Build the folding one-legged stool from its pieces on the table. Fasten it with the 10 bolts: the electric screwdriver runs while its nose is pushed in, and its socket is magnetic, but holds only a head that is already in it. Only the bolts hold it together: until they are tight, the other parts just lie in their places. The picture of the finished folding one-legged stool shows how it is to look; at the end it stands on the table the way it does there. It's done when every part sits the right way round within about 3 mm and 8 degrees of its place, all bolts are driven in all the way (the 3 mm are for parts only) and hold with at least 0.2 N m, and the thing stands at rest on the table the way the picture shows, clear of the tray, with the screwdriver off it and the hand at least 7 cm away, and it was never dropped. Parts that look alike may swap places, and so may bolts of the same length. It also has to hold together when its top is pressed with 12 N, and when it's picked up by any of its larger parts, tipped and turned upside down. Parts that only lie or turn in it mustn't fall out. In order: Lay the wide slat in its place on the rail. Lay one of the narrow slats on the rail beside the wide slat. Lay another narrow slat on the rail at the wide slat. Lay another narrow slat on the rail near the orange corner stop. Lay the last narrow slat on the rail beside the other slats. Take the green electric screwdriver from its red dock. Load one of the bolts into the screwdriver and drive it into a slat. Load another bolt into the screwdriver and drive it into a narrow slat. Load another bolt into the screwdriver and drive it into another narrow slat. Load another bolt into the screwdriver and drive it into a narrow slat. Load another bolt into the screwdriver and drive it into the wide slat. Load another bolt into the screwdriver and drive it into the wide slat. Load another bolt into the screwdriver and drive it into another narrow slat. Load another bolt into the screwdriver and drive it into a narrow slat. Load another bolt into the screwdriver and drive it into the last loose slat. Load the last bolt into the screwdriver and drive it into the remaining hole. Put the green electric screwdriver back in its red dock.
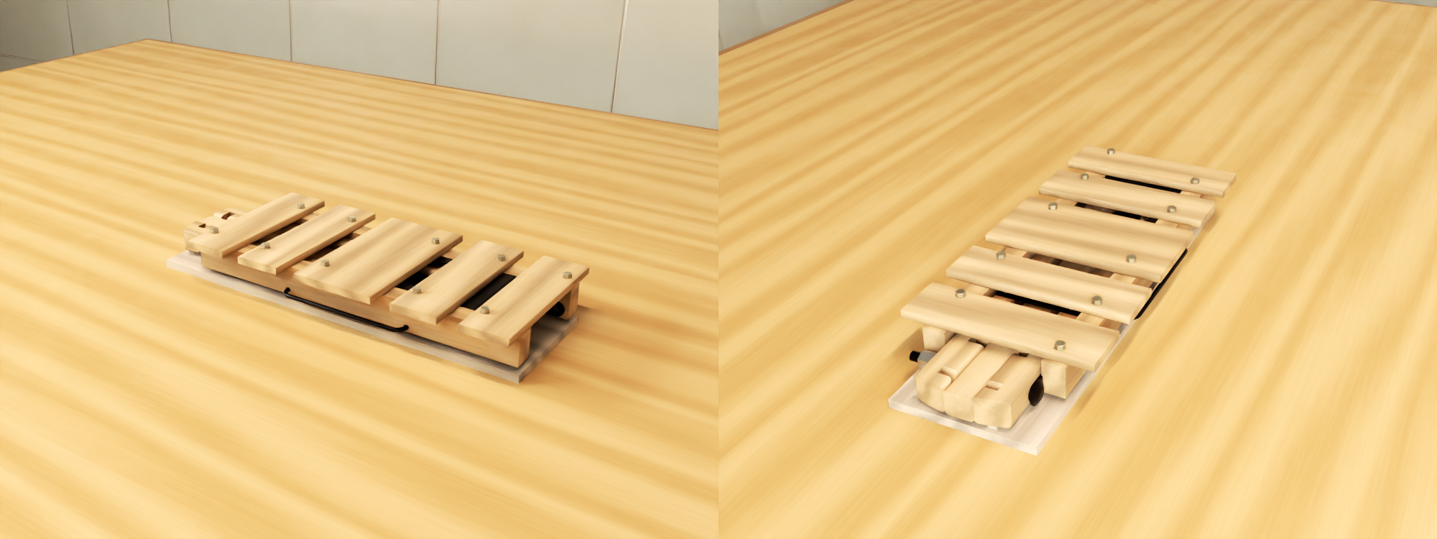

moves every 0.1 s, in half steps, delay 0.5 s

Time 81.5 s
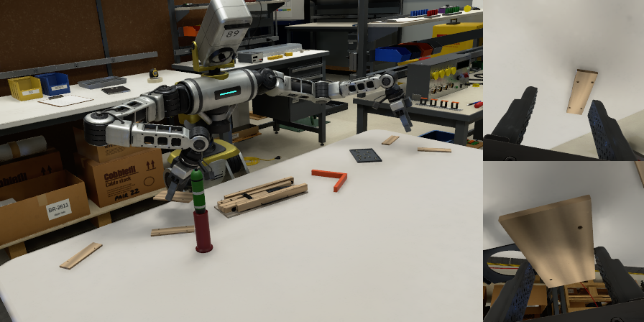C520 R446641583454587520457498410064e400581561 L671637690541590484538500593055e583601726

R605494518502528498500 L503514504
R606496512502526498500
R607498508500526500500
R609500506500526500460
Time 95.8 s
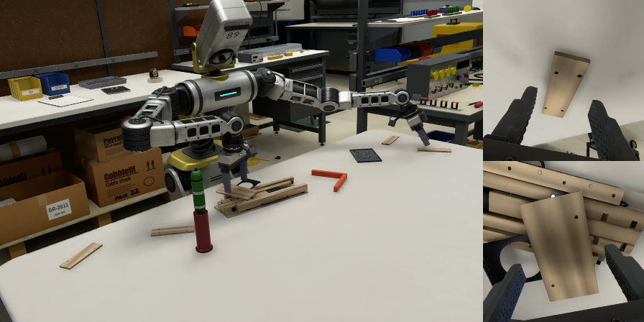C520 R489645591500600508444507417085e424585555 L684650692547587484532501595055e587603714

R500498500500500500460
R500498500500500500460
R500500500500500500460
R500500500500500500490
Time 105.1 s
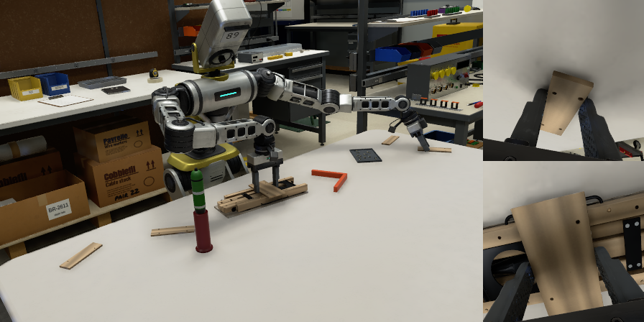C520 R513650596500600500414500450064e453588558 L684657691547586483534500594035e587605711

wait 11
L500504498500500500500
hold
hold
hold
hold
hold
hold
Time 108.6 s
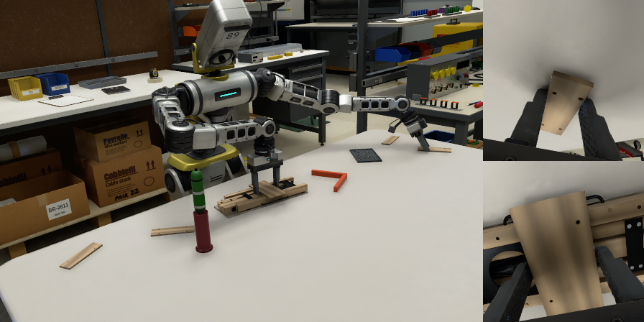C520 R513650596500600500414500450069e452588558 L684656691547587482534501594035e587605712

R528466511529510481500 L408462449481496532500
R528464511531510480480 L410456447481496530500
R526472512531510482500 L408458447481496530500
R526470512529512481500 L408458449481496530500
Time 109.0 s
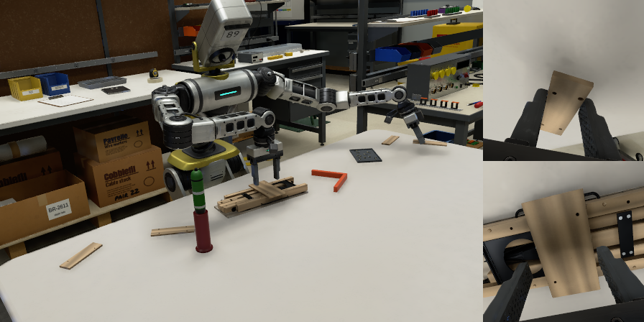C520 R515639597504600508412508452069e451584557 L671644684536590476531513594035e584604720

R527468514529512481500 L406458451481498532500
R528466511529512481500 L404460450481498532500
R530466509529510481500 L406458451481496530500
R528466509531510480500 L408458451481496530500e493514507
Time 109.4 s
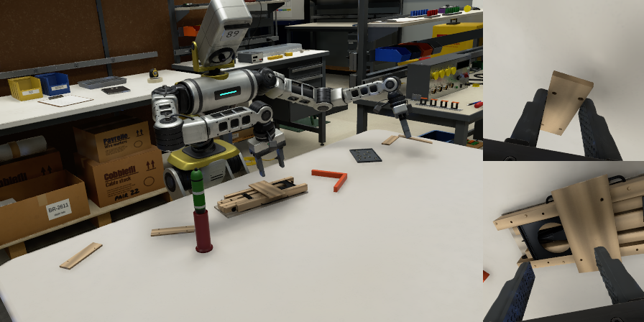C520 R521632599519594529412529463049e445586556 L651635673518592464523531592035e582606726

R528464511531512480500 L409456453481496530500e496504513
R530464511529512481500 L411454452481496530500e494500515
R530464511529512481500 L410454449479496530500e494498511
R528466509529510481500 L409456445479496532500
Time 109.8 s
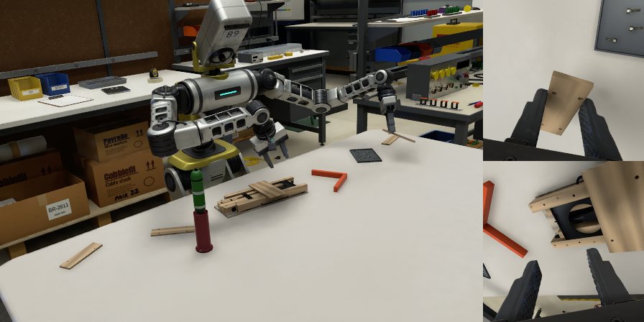C520 R527625602535582545415548479049e440590556 L631626663499588453512547587035e580609727

R526466508529510481500 L409456445481496532500
R526464510531512480500 L410454449481496530500
R526464510531512480500 L411454452479496530500
R526464508529510481500 L413454452479498530500
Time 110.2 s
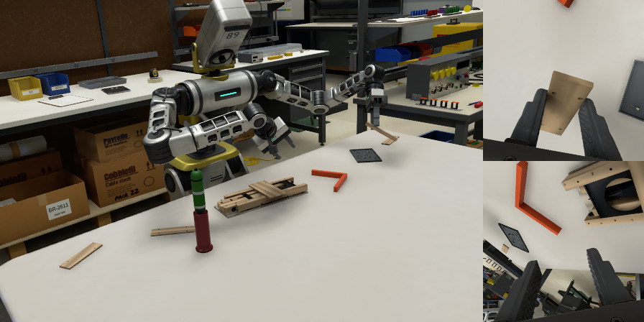C520 R533618604548567557421561496049e437595556 L615618654485581443501558581035e579609730

R525464506529510481500 L411452452481498530500
R525462506529512481500 L409450453481496530500
R526462508529512481500 L408450451481496530500
R528462507529512481500 L412452448480496528500
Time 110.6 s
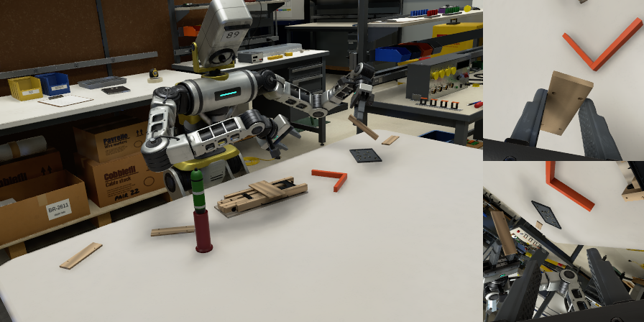C520 R539609606563542565432571519049e435602558 L593607642469565430482568571035e577615727

R532464511529510481500 L419458451484498525500
R539466516527510481500 L425466454485498521500
R541478523516506489500 L441480462490498514500
R535490526507504495500 L458490469
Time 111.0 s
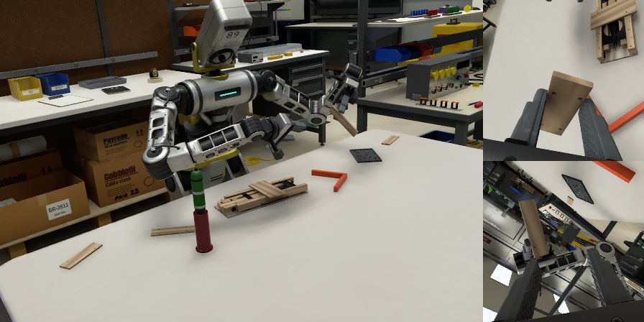C520 R544602607571522566443573537049e436609561 L576598633460550423467571562035e575621722

R521498519 L479496483
R507502507500500500500 L491498493
hold
hold
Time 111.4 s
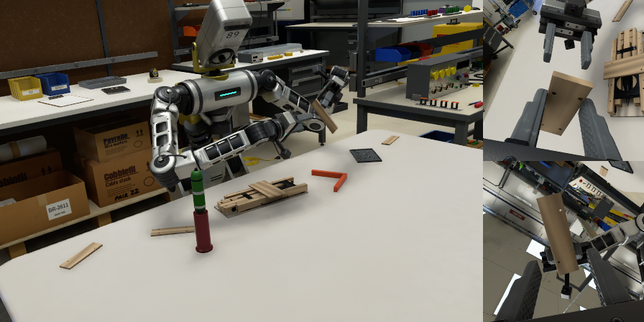C520 R553595611577501564455571554049e441616565 L559591622455535418455571555035e574625716

hold
hold
hold
hold
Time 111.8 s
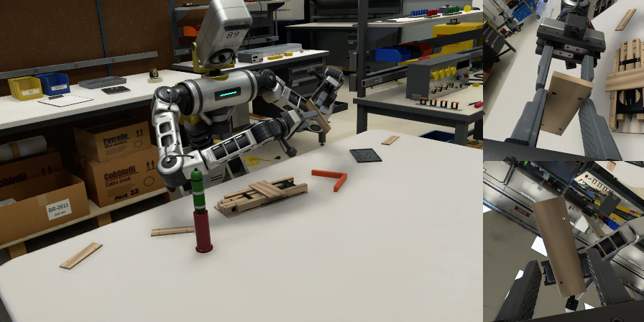C520 R555596613577500563455571554049e444616565 L557591621455535418455571555035e575625714

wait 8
R502500502
R512498510501504496500
R521498517503508491500
R524500520503508491500
R521500517503506493500
R514500510
R509500507
R505500503
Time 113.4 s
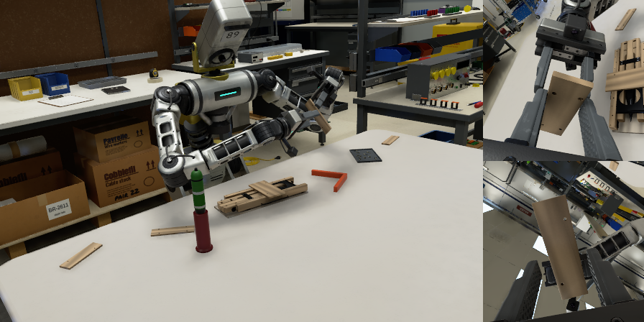C520 R557595614579497561459572556049e445617566 L557591621455535418455571555035e575625714

R502500502
hold
R500500500500500500460
R500500500500500500460
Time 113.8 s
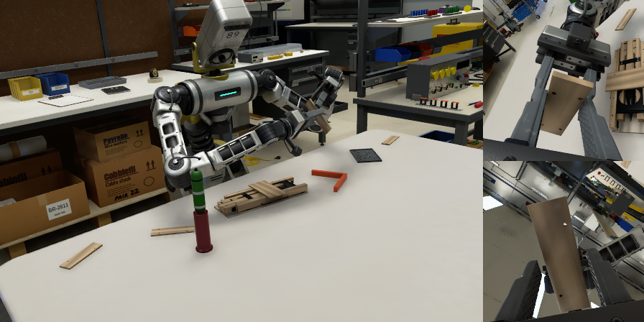C520 R560595617581494559463572558049e448618568 L557591621455535418455571555035e575625714

R500500500500500500462
hold
hold
hold
hold
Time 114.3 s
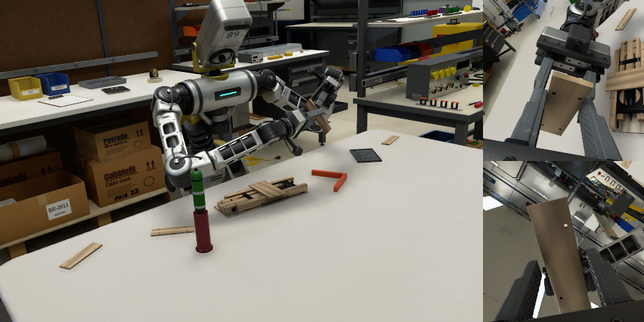C520 R561595617581494559463572558034e449618568 L557591621455535418455571555035e575625714

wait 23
L500500500500500500517
hold
hold
hold
L505500503
L521500515e495506507
R498500498 L539502528502498500500
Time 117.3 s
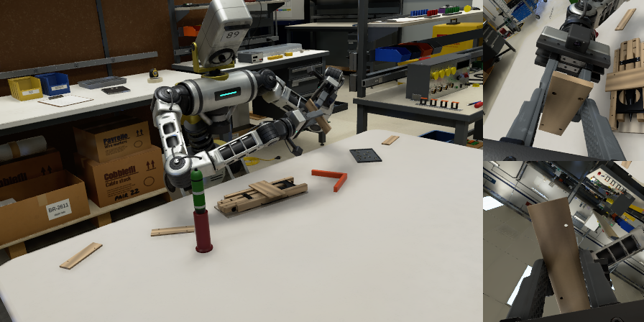C520 R561595617581494559463572558034e449618568 L557591621455535418455571555052e575625714

R483504487498500500500 L555510537508496499500
R465510476494498503500 L571520545513492496500
R455520473486494511500 L581532549521490494500
R454528478478492516500 L586542552527486493500
R458532481473490519500 L588544552529484493500
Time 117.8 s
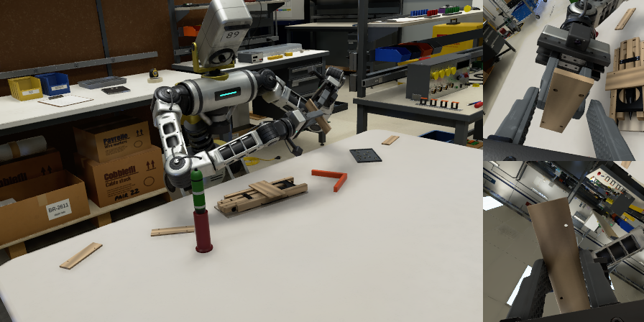C520 R560595617581494559463572558034e449618568 L560591623456535418455571555052e574625716

R461536486471488519500 L586544554529484491504
R461536486471488521500 L585542556529486491500e507468527
R461536484471490521500 L585542558531484493500
R459536485471490519500 L585540560531484493500
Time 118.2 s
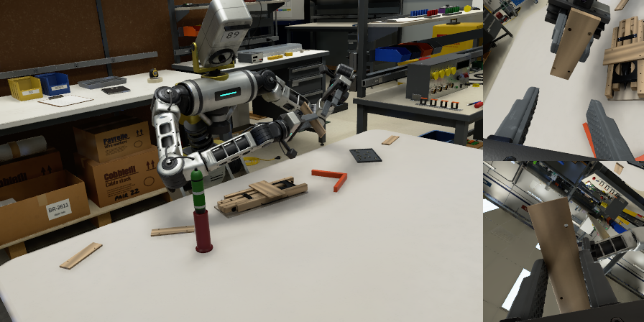C520 R553598613579503561458574552034e440614564 L576596633462546420454565560052e575620725

R459536485473488519500 L584542565531484491500
R458534483473490521500 L581544569531484491500
R460534482471490521500 L579542572531484491500
R460534482471490519500 L576542574531484493500
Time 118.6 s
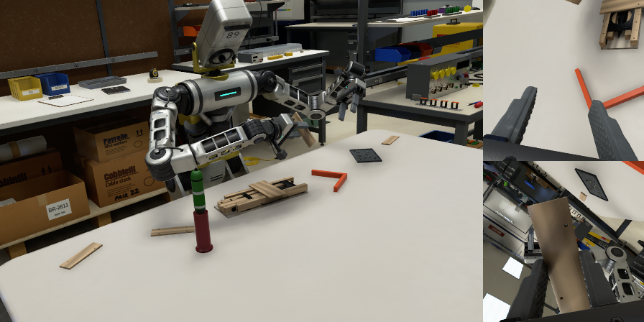C520 R543607609571530564442576530034e435605559 L596606646475566429449553568056e576613731

R462534482471488519500 L574542575531484493500
R460534480471488521500 L572540579531484491500
R458534479471490521500 L571538583531484491500
R456532479473490521500 L566538588531484491500
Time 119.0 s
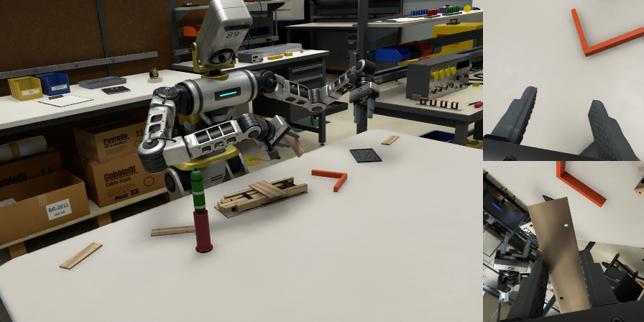C520 R535614605560552560429570510034e432598557 L614615661487582444444541572056e577606736

R458530481473490519500 L558540591531484491500
R460530480471490519500 L553540594531484491500
R460532480471490521500 L551538597531484491500
R458532481471488521500 L553536596529484491500
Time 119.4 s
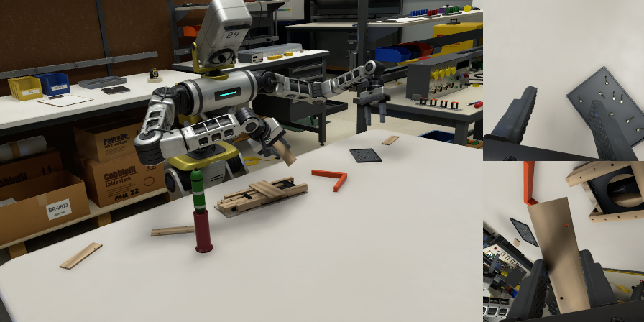C520 R527621602548570553421560492034e431593556 L628623675496592460438529573056e578599739

R458532479471488521500 L553538596529484493500
R458530479471490519500 L551538597531484493500
R460528479473490519500 L549538595531486491500
R460528479473490521500 L544540588527486491500
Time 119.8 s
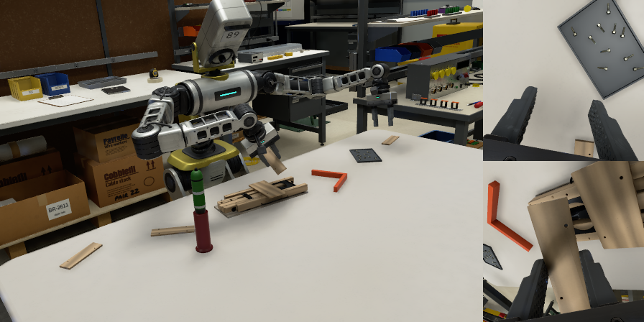C520 R518627598534586539414545475034e431588555 L640631695505598481431517571056e577595741

R462530478471490521500 L540542576523488492500
R464534480474490517500 L529546548515492495500
R469538483480492514500 L514546520510496496500
R480538487488496510500 L505530503
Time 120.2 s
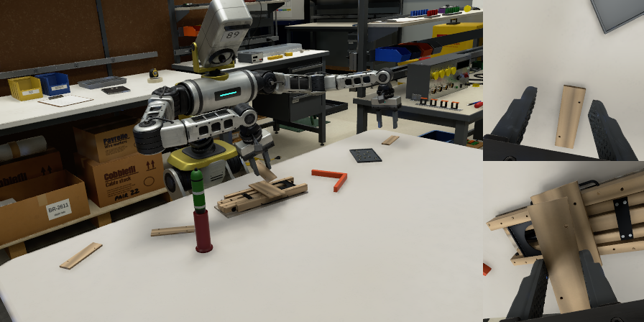C520 R509634593518596522412525461034e432586555 L651639716511599504424506565056e579592741

R493534495495498505500e506506501
R498522498
R500510498
R500504500
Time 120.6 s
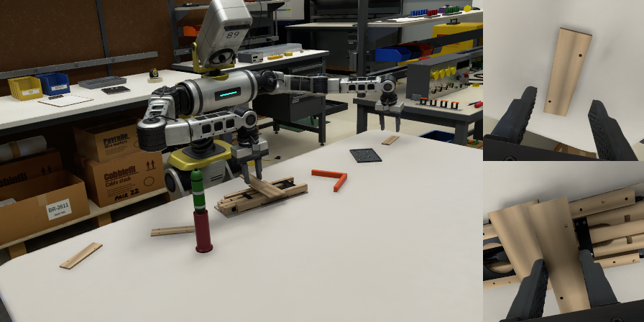C520 R500642588502600503413503451034e435585555 L658649730514597520419500559056e580596737

L500500500
hold
hold
hold
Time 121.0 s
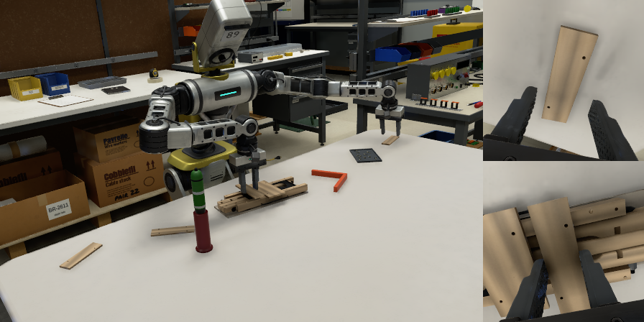C520 R499647588500600500413500450034e435586555 L658651730515597521419500559056e580596737

hold
hold
hold
hold
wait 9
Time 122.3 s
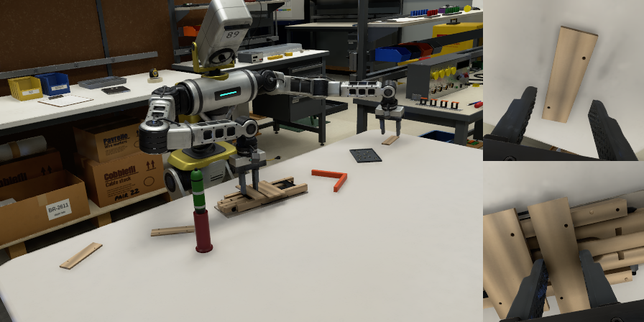C520 R499647588500600500413500450034e435586555 L658651730515597520419500559056e580596737

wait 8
L500506500
R500504500 L500516500
R500506500 L502524498
R500508498 L504524497502502500500
R500506498 L504520499
R500506498 L500516502
R500506500 L500510502
R500506500
R500506502 L500500500500500500460
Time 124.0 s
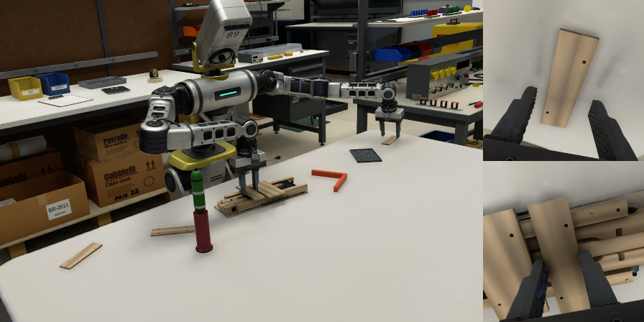C520 R499648587500600500413500450034e435587555 L658655729515597521420500560056e580598736

L500500498500500500460
R500506500 L500500500500500500460
hold
R500508500
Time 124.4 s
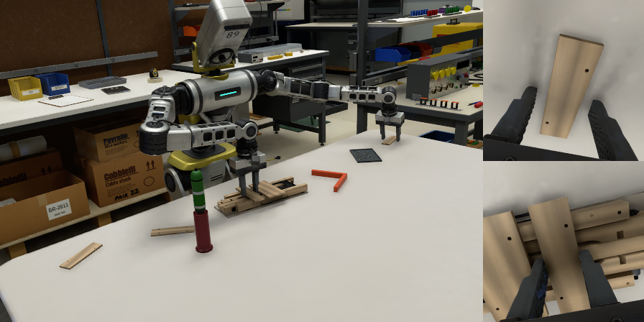C520 R499649587500600500413500450034e435587555 L658657730515597521420500560056e580599735

hold
hold
hold
hold
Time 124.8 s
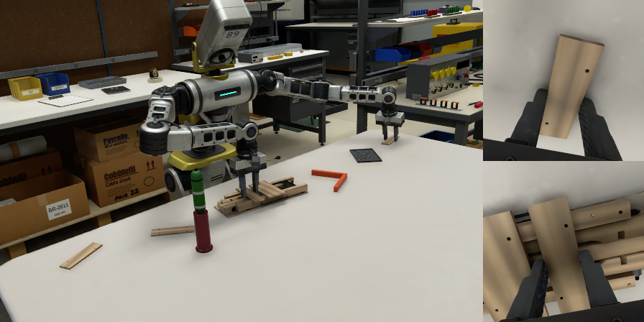C520 R499649587500600500413500450034e435588555 L658657730515597521420500560035e580599735

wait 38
R500508500500500498514
R500508500500500498506
hold
hold
R500494500 L500492498
R498482500 L499472492498502500500
R498468498500498500500 L490460477496506501500
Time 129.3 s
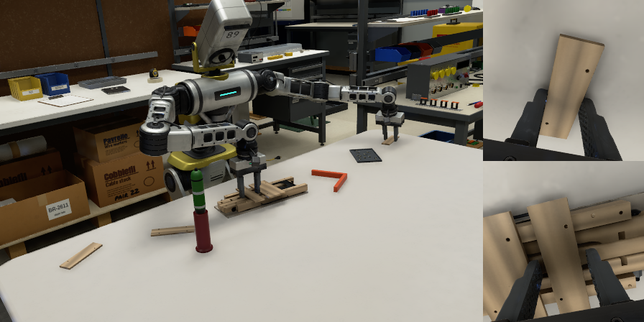C520 R499650587500600500413500450040e435588555 L658657730515597521420500560035e580599735

R493460495500494500500 L475464450494516501500
R483462485500488500500 L464476423492524501500e489474528
R465476472500478500500 L457486406490528502500
R448492460500468500500 L454492400490530502500
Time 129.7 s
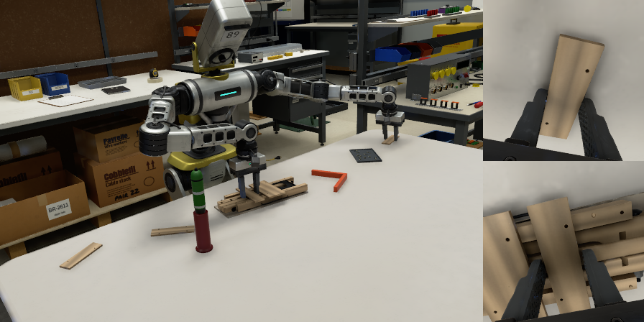C520 R499649587500600500413500450040e435587555 L658655729516597520420500560035e580598736

R444500457500464500500 L454496398489532504500
R444504457500462502515 L456496398489532504500
R444506457500462502500 L456496396488532502500
R444508455500464500500 L454496398490530502500
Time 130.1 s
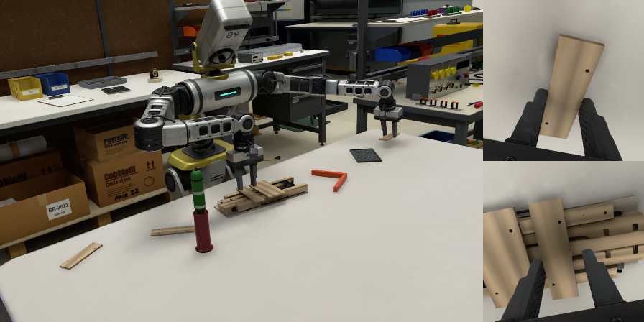C520 R494642583501600500420500440040e429584554 L651648712518598512432504574035e578593741

R444506455500464500500 L454496400488530502500
R443504453500462500500 L454494400488532502500
R444504455500462500500 L452494401490532502500
R444506455498464500500 L449494403492532501500
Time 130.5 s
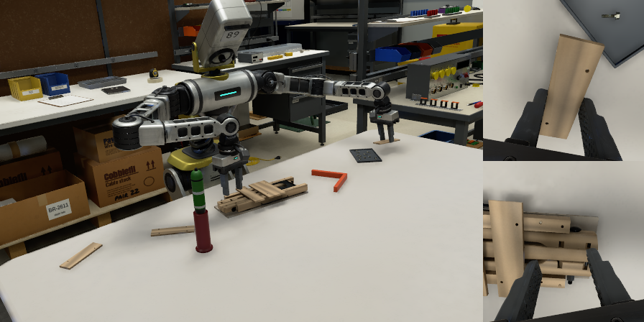C520 R482642574500600500440500420055e413583557 L641647690518598500451509587035e578596740

R444508455498464500500 L445494406492532501500
R444506455500462500500 L440492409492532501500
R444504455500462500500 L436492414492532499500
R444506455500464500500 L431492419494532499500
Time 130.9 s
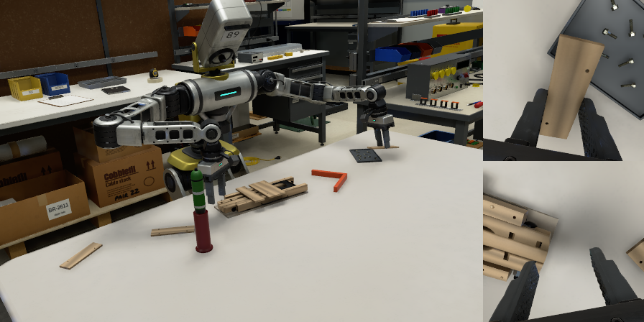C520 R469643564500600500463500407055e399582562 L631646669515598489472515595035e580603733

R446512457500464500500 L426494423496534499500
R453522463500470500500 L423496428497534496500
R470534479500480500500 L419496433499532496500
R486534490 L414494436499532496500
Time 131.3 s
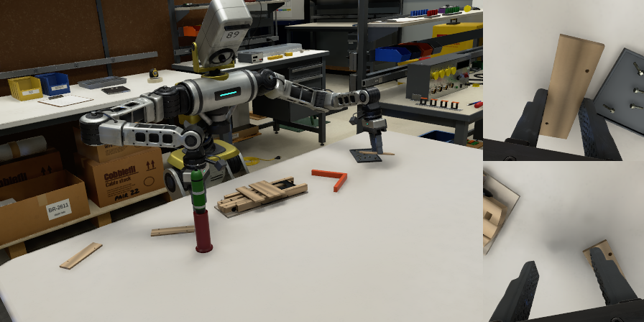C520 R459644556500600500487500401055e388581569 L619645652512598482493519598035e581609724

R495520497498498500500 L411492442501532494500
L406494449503532493500
L405494455503532493500e502508451
L405494457503532493500e508494452
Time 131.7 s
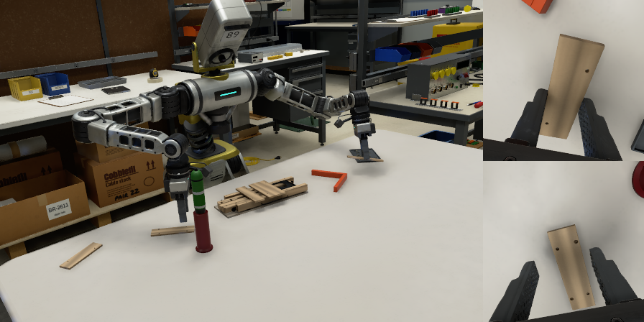C520 R449649548501600500508500400055e383580573 L603644637509597478517521596035e581614715

L406494459503532491500e513484447
L403494458505532491500e510482437
L402494460505532491500e508474430
L402494462505530493500e509464425
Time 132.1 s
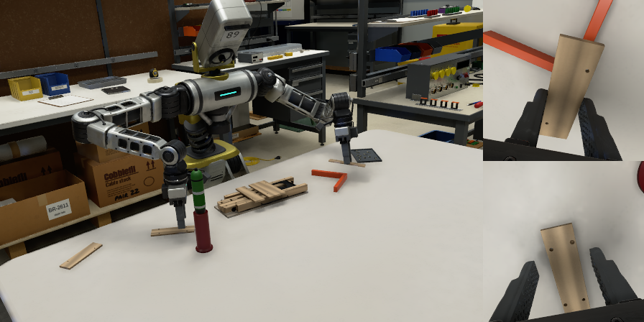C520 R449652548500600499509499400055e383581573 L583642626509597477540518590035e581618704

L401498464505530493500e503466420
L400498462503530491500e493466412
L400496462503532491500e484466407
L406498463505530493500e476466411
